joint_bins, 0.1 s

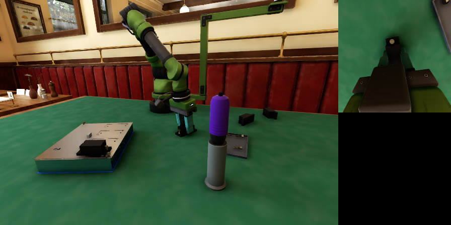R joints 11 40 55 120 -47 51 -100, 263 219 21, -15 8 -99, 48 88 0, 33. Camera 831 410 283, -86 -40 -31, -40 91 -4

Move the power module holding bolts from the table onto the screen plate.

129 127 129 128 128 129 127 0
